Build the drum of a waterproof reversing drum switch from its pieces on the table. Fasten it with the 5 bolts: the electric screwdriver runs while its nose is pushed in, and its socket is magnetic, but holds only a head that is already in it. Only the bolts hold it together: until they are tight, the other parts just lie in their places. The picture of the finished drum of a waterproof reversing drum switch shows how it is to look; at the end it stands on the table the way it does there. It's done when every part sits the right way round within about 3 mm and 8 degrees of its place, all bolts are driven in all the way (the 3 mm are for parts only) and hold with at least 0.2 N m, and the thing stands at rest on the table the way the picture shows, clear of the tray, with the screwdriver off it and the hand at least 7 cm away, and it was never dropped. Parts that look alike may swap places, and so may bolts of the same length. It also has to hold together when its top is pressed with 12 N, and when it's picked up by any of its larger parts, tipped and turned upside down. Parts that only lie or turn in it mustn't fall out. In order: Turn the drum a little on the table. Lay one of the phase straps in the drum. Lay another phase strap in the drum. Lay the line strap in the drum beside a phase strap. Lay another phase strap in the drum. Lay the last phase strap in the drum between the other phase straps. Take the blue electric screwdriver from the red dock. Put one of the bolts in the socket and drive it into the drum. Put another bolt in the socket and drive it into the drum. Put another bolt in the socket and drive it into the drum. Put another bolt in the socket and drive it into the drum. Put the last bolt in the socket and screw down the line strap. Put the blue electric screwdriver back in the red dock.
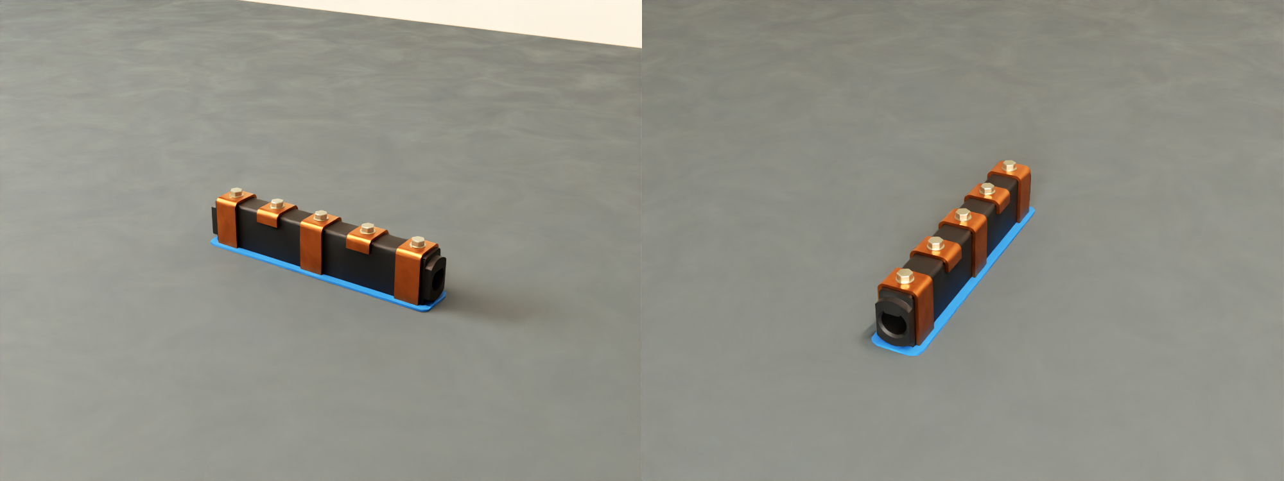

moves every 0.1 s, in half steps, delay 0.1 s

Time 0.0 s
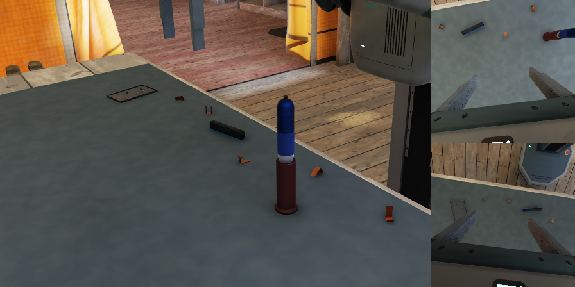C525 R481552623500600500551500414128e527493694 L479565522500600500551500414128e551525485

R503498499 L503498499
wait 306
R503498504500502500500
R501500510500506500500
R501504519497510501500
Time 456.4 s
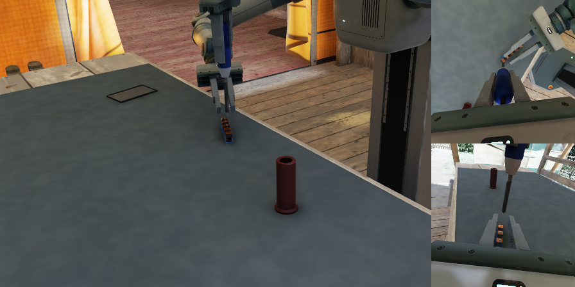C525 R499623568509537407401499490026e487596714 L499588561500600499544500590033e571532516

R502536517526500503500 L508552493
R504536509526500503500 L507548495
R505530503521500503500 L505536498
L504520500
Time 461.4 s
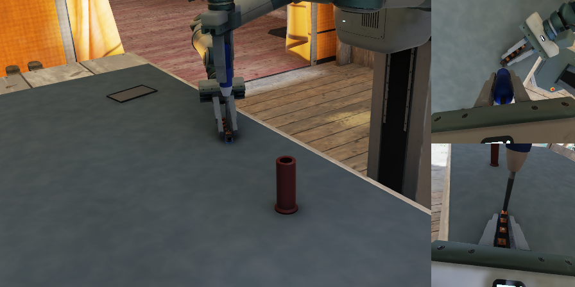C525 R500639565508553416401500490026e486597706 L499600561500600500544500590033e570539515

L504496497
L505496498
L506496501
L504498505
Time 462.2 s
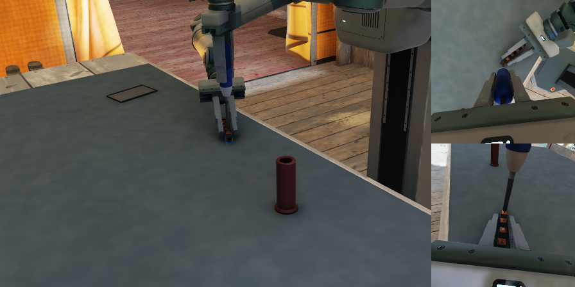C525 R500639565508553415401500490026e486597706 L499600561500600499544501590033e570539515

L503500499
hold
hold
hold
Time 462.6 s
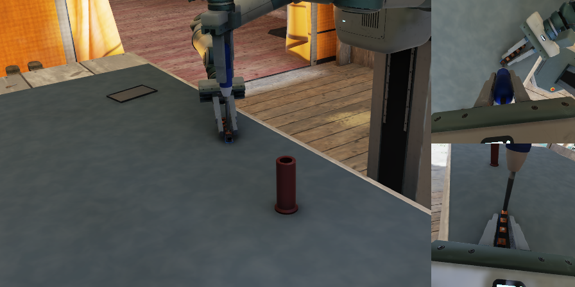C525 R500639565508553415401500490026e486597706 L499600561500600500544500590033e570539515

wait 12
L502498501
hold
L500496500
L500496500
L500496500
L500496500
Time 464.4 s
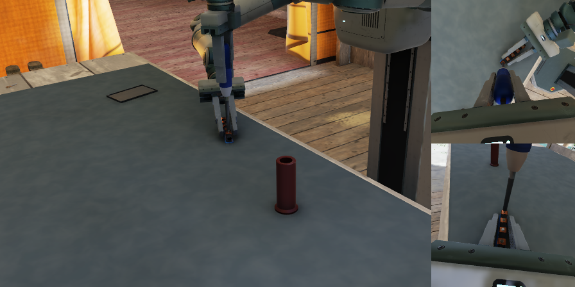C525 R500639565508553415401500490026e486597706 L499600561501600500544500590033e570539515

hold
L503496499e502496501
L504496500
L505498498
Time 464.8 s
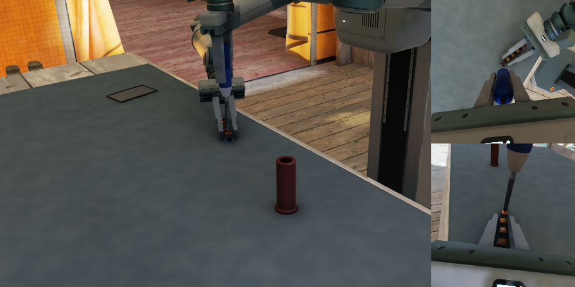C525 R500639565508553415401500490026e486597706 L499600561501600500544500590033e570539515

hold
L504498500
hold
hold
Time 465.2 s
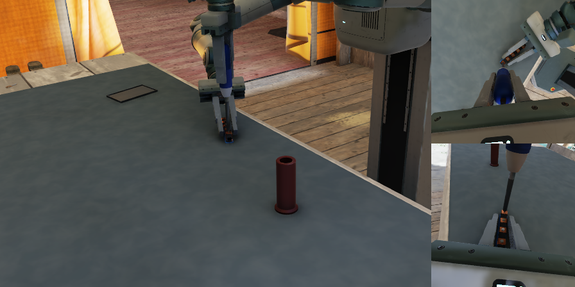C525 R500639565508553415401500490026e486597706 L499600561500600500544500590033e571539515

hold
hold
hold
hold
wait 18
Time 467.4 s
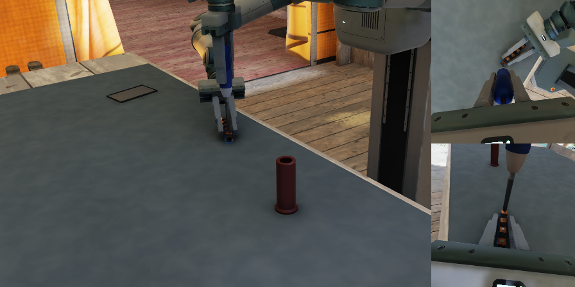C525 R500639565508553415401500490026e486597706 L499600561500600500544500590033e571539515

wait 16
R503498499500500500495
hold
L504498502
hold
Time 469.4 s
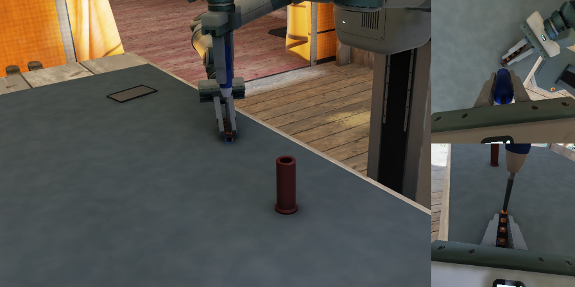C525 R500639565508553416401500490021e486598706 L499600561500600500544500590033e571539515

R502498501500500500490 L504500502
L503498499
R504498502 L504498497
L503498495
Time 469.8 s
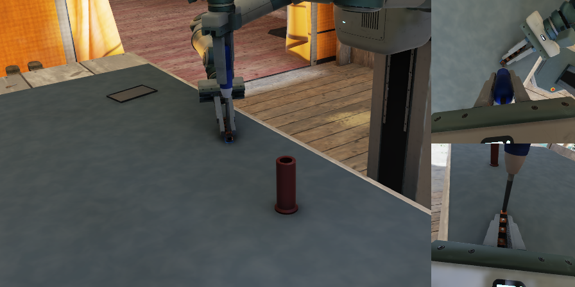C525 R500639565509553415401500490017e486597706 L499600561500600500544500590033e571539515

hold
R504498502
R504500502 L504496497
L503498499
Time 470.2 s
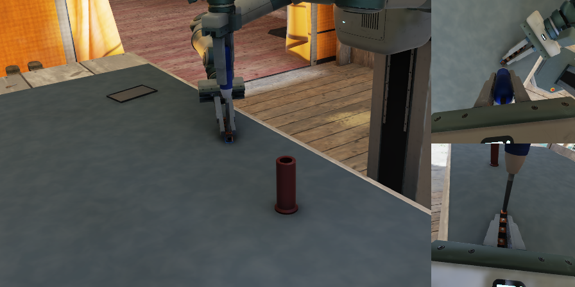C525 R500639565509553416401500490016e486597706 L499601561500600500544500590033e571539514

L503500504
L503502504
L503506504
hold
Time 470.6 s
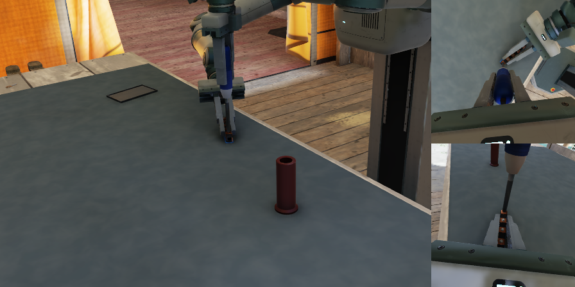C525 R500639565509553416401500490016e486597706 L499601561500600500544500590033e571539515

L504508502
L503508504
hold
L503508499
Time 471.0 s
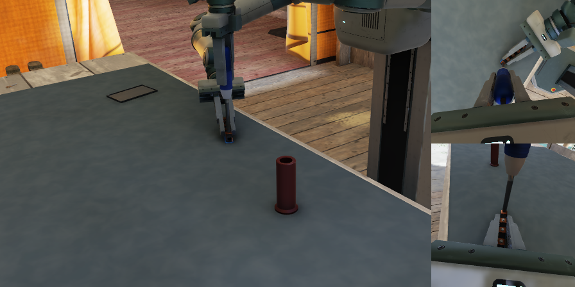C525 R500639565509553415401500490016e486597706 L499601561500600499544501590033e570539515

L504510497
L505510496
L504510497
hold
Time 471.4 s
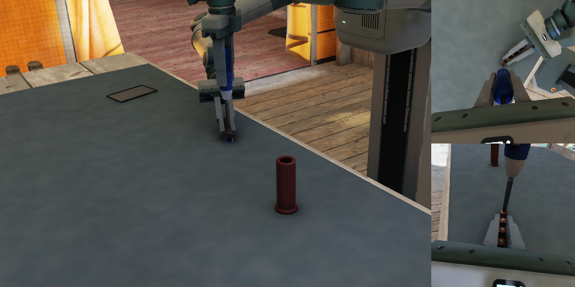C525 R500639565509553415401500490016e486597706 L499602561500600500544500590033e571540515

L502508501
hold
L504508502
hold
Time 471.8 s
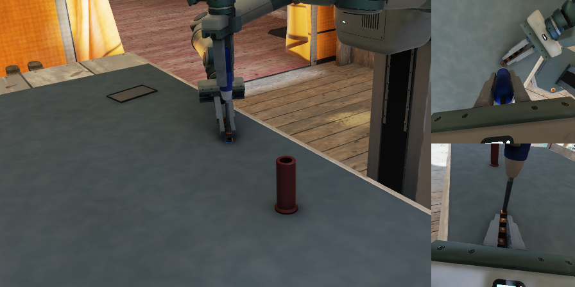C525 R500639565509553415401500490016e486597706 L499602561500600500544500590033e571540515

hold
hold
hold
hold
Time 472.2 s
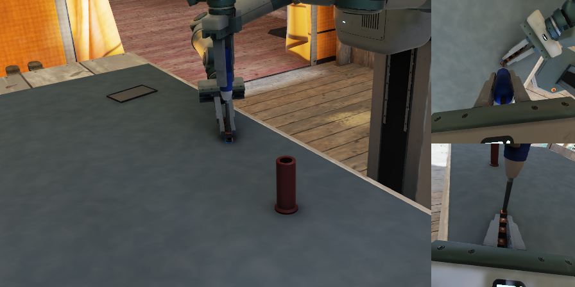C525 R500639565509553415401500490016e486597706 L499602561500600499544501590033e571540515

hold
hold
hold
hold
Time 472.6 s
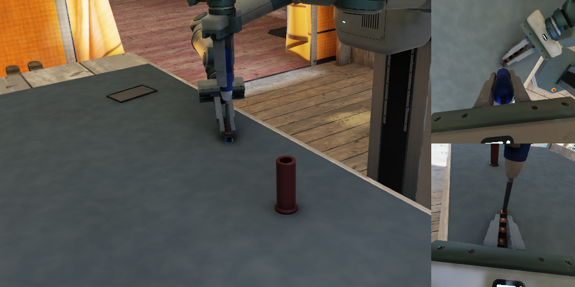C525 R500639565509553415401500490016e486597706 L499602561500600499544501590033e571540515

hold
hold
hold
hold
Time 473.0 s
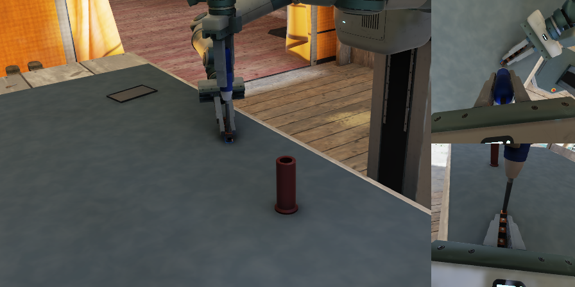C525 R500639565509552415401500490016e486597706 L499602561500600499544501590033e571540515

R504500500502502501500
hold
hold
hold
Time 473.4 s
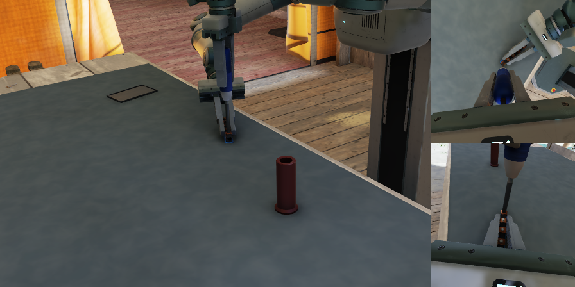C525 R500639565508553415401499490016e486598706 L499602561500600499544501590033e571540515

hold
hold
hold
hold
hold
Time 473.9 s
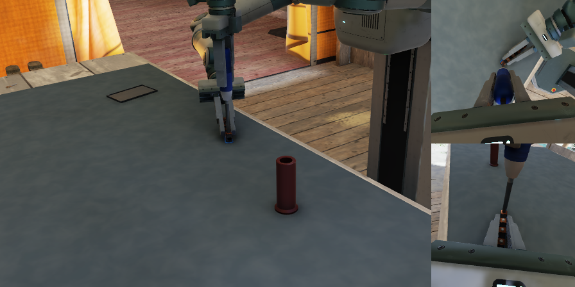C525 R500639565508553415401499490016e486598706 L499602561500600499544501590033e571540515

hold
hold
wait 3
L503500499
L503492499
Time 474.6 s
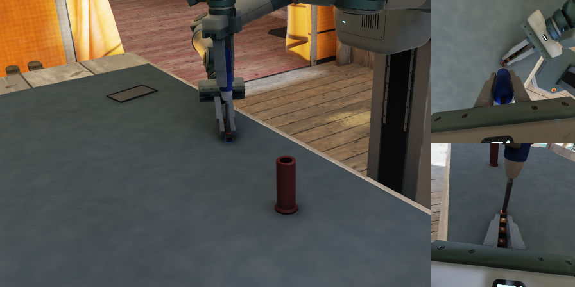C525 R500639565508553415400499490016e486598706 L499602561500600499544501590033e571540515

L503486499
L504484500
L504482500
L504476502
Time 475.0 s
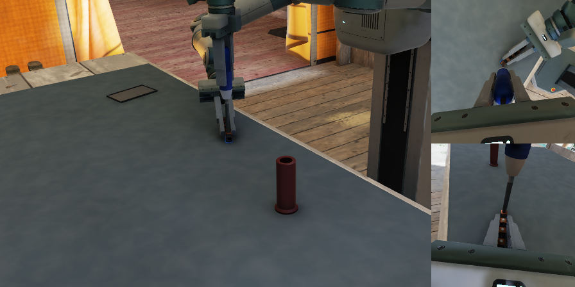C525 R500639565508553415400499490016e486598706 L499601561500600500544500590033e571540515

L504468502
R506500501500500500515 L502460501
R506500501500500500510 L504454497
R504500502 L506452489502496501500
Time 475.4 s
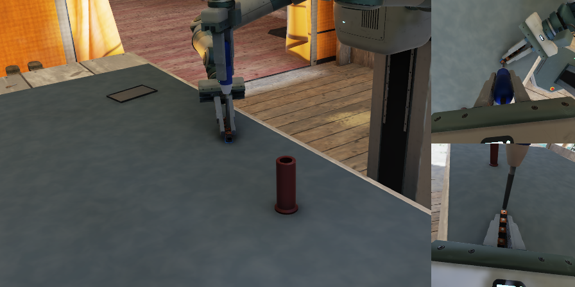C525 R500639565508553415400499490028e486598706 L499597561500600500544500590033e571537515

L511452472500490500500
L517450452500484500500
R502488505 L526446428500480500500
R500476512 L533442406500476500500
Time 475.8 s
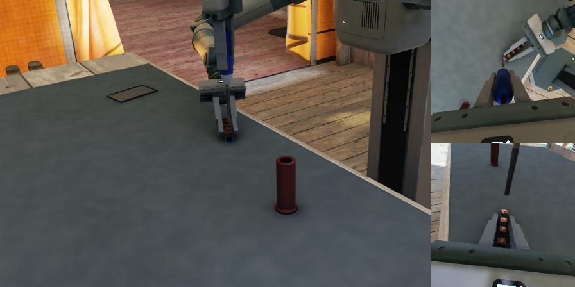C525 R500639565508553415400499490026e486598706 L500589557500600500540500592033e573533514

R501462523e490468518 L537444390499472502500
R502454530 L541448383499470502500
R501454535 L543452380500468500500
R499460538 L544458378500468500500
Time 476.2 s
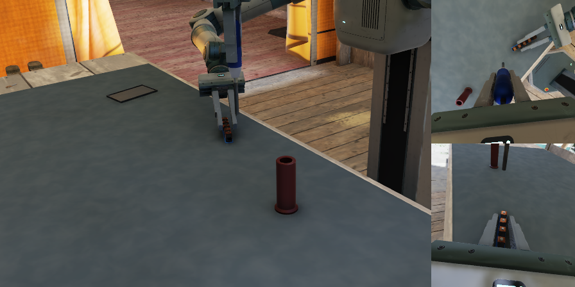C525 R500633569508553415400499490026e485593711 L507580538499600500524500597033e586529505

R499460547 L543460375500470500500
R500454559500500500534 L542462377500470500500e558480470
R497440576 L542464377500470500500
R496428587 L540466381498470499500
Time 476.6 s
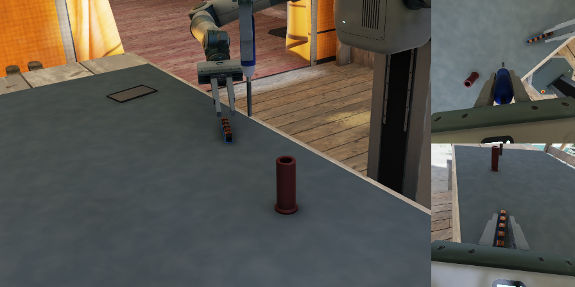C525 R499627576508553415400499491028e485589717 L513574519500600501508499600033e594528500

R494426590 L541472379497470501500e542488482
R493428583 L540476376497468501500
R495440568501498498500 L542484373499468502500
R497452551 L543490375500470500500
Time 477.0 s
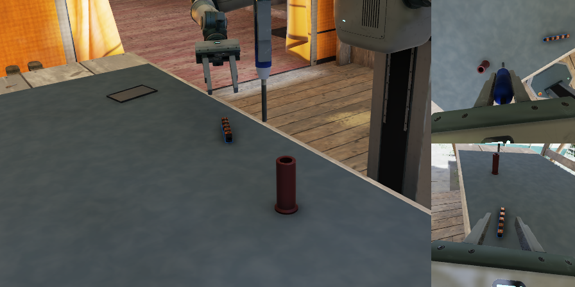C525 R497616590507553415400499491060e487579732 L520570499500600500490500599033e603525496

R500470530 L538504389500474500500
R501484514 L531516410498476499500
R502494505 L520526438497482501500
L513528464497486501500
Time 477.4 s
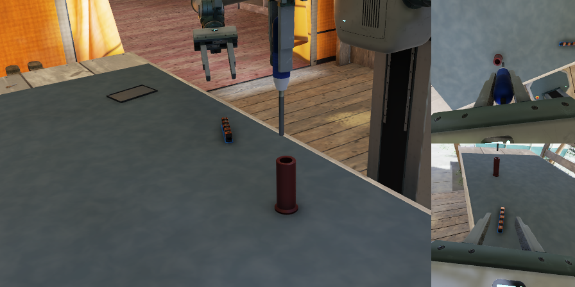C525 R497609596508553416400500490060e489574738 L526570479500600501474499596033e608526494

L506520485
hold
hold
hold
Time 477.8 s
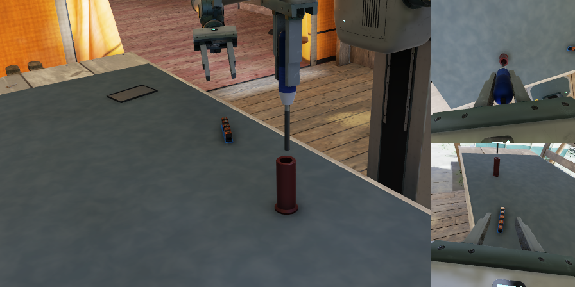C525 R497609597508553416401500490060e489574739 L528574474499600500468500595033e609529493

hold
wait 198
L503504504
L499514506
L498528508
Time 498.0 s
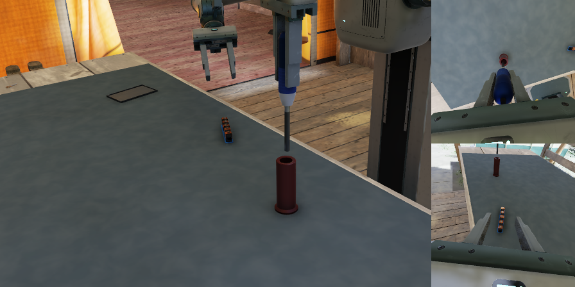C525 R497609597508553416401500490060e489574739 L528576474499600500468500595033e609529492

L497538505
L498546504
L501554503
L501562503
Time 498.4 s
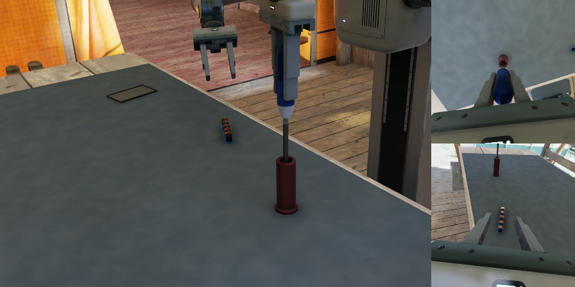C525 R497609597508553416401500490060e489574739 L527582475499600500468500595033e610532492

L503568504
L503572504
L502568501
L502558501
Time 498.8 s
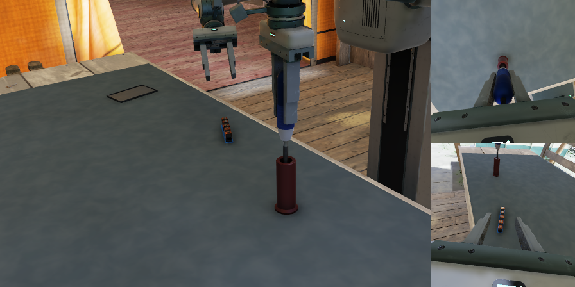C525 R497609597508553416401500490060e489574739 L527594475499600500468500595033e611538490

L502544501e496518500
Re497498496 L501526503
hold
L501498503
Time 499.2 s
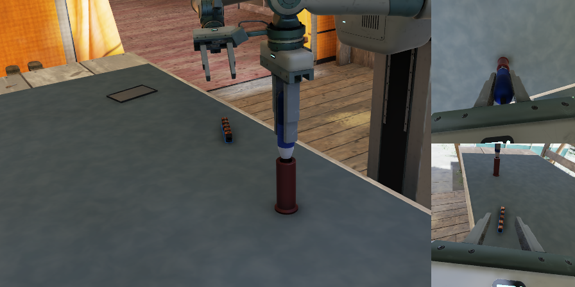C525 R497609597508553416401500490060e488574738 L527602475499600500468500595033e612541489

hold
hold
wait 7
L504496502
L505500503
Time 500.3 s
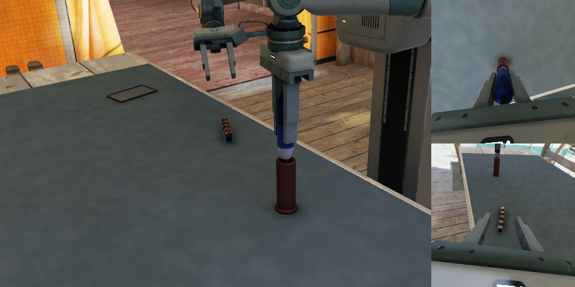C525 R497609597508553416401500490060e488574739 L527603475499600500468500595033e612541489

L505502503
L505506503
L504508502
L502508501
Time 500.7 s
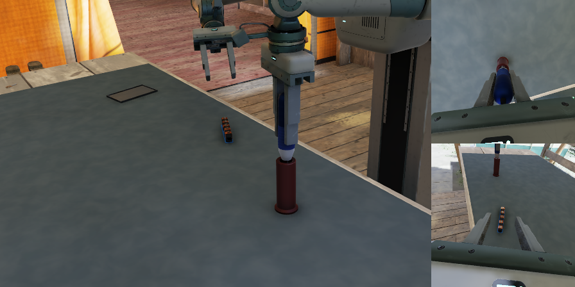C525 R497609597508553416401500490060e488574739 L527604475499600500468500595033e612542489

L502508501
L502506501
L501506503
L501504503
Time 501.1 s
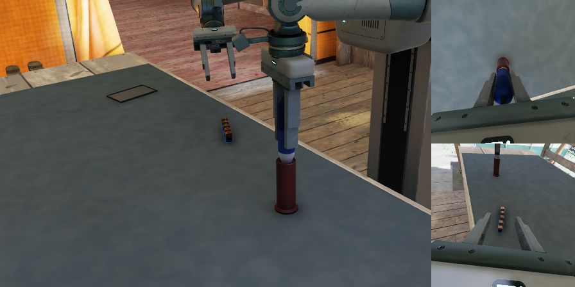C525 R497609597508553416401500490060e488574739 L527606475499600500468500595033e613543489

L503504504
L503494504
hold
hold
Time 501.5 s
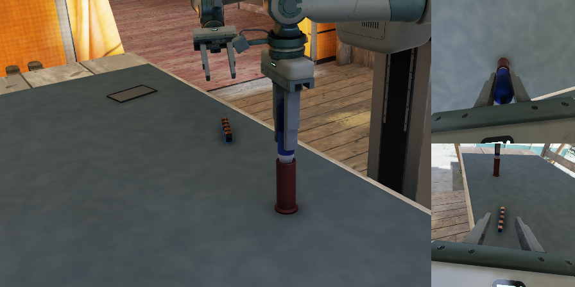C525 R497609597508553416401500490060e488574738 L527606475499600499468500595033e613543489

hold
hold
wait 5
L504494502500500500531
L503496504
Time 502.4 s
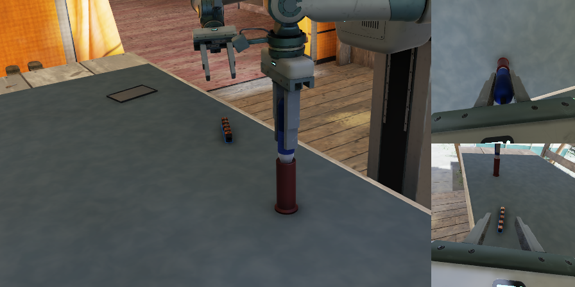C525 R497609597508553416401500490060e488574739 L527606475499600499468500595033e613543489

hold
hold
hold
hold
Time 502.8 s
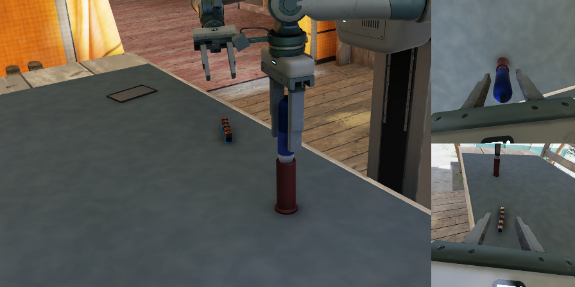C525 R497609597508553416401500490060e488574739 L527606475499600499468500595064e613543489

hold
L502490501
L504474500
L504450502
L504426502
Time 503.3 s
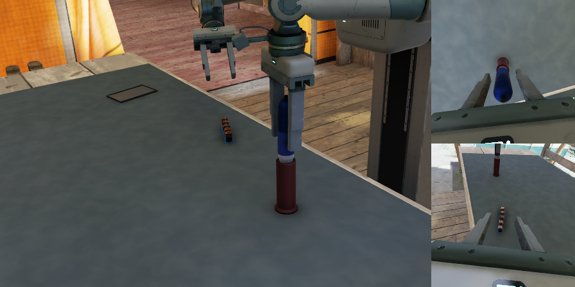C525 R497609597508553416401500490060e488574738 L527604475499600499468500595064e613542489

L501402503
L499386502
L499382502501500498500
L500390500
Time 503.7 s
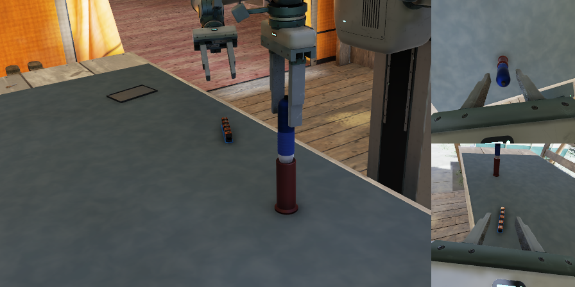C525 R497609597508553416401500490060e488574738 L527590475499600500468500595064e612536490

L500410500
L502434501
L502460501
L504480502
